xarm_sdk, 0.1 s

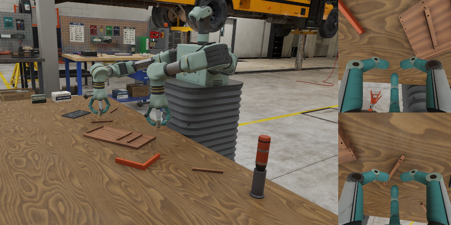R 541 -235 49, -1 0 -100, -25 -97 1, 28, tips 0 -22 133, 19 11 133, -19 11 133. L 436 223 98, -3 6 -100, 50 -86 -7, 28, tips 0 22 133, 19 -11 133, -19 -11 132. Base. Camera 1083 1269 502, -54 -80 -27, -84 55 4
right.set_servo_cartesian([541.1, -234.8, 48.6, 179.7, 0.4, -14.2])
right.set_gripper_position(166)
right.move_thumb(0.0, -22.0, 132.9)
right.move_index(19.1, 11.2, 132.8)
right.move_middle(-18.6, 10.9, 132.7)
left.set_servo_cartesian([435.7, 223.4, 97.6, -176.1, -0.2, 30.3])
left.set_gripper_position(166)
left.move_thumb(0.0, 21.8, 132.8)
left.move_index(19.2, -11.0, 132.7)
left.move_middle(-18.6, -11.0, 132.4)
base.move(0.0, 0.0, 0.0)

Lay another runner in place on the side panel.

right.set_servo_cartesian([544.1, -234.1, 47.2, 180.0, -0.1, -15.5])
right.set_gripper_position(167)
right.move_index(19.2, 11.2, 132.8)
right.move_middle(-18.7, 11.1, 132.6)
left.set_servo_cartesian([407.1, 266.1, 108.6, -175.7, 0.0, 30.3])
left.set_gripper_position(165)
left.move_thumb(0.0, 21.8, 132.7)
left.move_index(19.4, -11.0, 132.7)
left.move_middle(-18.7, -11.1, 132.4)
base.move(0.0, 0.1, 0.0)
